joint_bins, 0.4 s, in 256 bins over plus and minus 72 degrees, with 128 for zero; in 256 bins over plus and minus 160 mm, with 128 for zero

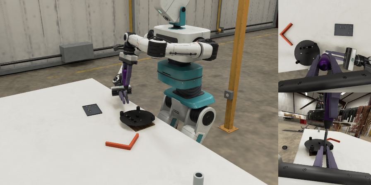R joints 6 60 -48 105 -20 36 -123, 368 -100 78, 29 95 -14, 96 -29 0, 12. L joints 98 -3 -89 97 -92 92 -78, 372 -89 211, 17 1 -99, 5 -100 0, 33. Torso joints 355. Base. Camera 1081 1237 751, -48 -79 -38, -85 52 -2

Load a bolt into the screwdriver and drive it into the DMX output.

127 130 128 126 132 131 124 24 128 128 128 128 128 128 128 46 128 128 128 128
